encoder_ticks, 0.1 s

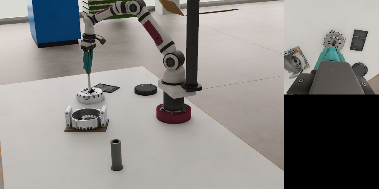R joints 49 33 80 -19 69 -19, 327 -371 961, 10 -11 -99, -75 -66 -1, 31. Camera 748 1583 1561, -32 -87 -36, -93 36 -2
2602,2427,2957,1835,2829,1830,31

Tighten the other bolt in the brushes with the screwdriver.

2603,2427,2967,1839,2812,1836,21
